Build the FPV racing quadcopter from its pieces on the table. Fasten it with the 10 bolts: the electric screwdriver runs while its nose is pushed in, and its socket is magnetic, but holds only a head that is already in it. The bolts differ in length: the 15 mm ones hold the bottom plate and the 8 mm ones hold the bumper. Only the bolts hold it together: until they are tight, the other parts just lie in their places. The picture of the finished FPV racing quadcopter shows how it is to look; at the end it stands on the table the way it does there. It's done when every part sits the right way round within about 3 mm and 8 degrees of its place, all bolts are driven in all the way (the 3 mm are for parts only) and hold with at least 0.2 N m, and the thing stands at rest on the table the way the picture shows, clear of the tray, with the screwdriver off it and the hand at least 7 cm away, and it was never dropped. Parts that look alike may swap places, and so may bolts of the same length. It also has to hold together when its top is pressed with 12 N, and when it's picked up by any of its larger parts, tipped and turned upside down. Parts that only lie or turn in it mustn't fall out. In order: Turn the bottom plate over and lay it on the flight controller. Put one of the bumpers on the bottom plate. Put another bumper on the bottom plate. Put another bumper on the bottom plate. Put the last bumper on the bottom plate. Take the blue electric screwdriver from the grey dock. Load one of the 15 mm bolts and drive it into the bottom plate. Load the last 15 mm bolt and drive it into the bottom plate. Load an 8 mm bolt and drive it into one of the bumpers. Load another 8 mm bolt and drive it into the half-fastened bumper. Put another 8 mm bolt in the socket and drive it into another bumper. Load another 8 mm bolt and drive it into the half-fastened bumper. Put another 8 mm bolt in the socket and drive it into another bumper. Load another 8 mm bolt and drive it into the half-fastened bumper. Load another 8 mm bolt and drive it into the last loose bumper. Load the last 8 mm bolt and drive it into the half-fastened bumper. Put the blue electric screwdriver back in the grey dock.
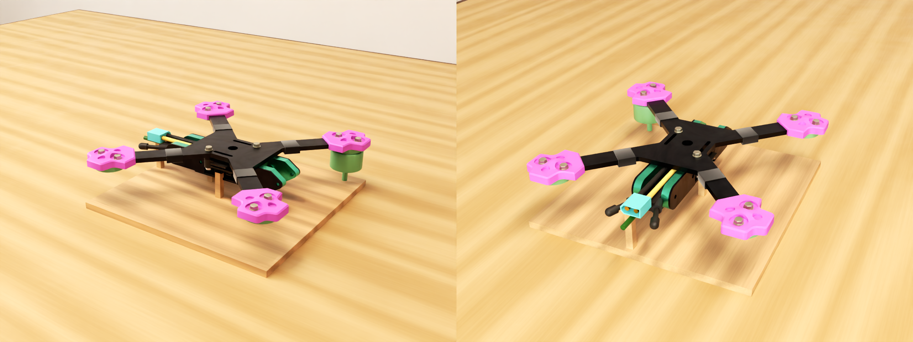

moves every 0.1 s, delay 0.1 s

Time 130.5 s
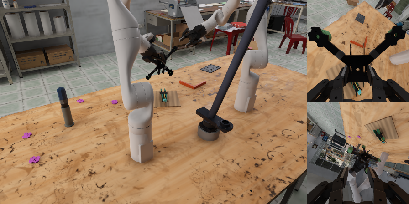C532 R544608586423538449564544437048e629524575 L507624542556572541580464453045e470510456

R520513518517492500500 L504511498491495509500
R519512519517492500500 L504511497491495509500e528500503
R517511519516492499500 L504511497491494509500
R516510518515492499500 L504511497491494509500e529502504
R517511517515492499500 L504512497492494509500
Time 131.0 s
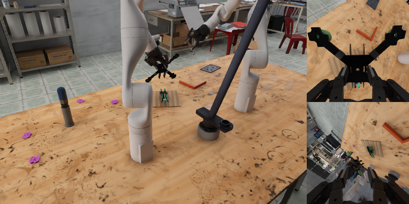C532 R554615596430553452571560463048e631525575 L509631541540586532590470467045e483509457

R519512518515491499500 L503512497492494510500e532504505
R519513519516490499500 L503512497491494511500e537507507
R519514520516490499491 L504512497491494511500e539509508
R521514521516489498500 L504514496491493512500e543512509
R523515522517487498500 L504515495490491513500e551517510
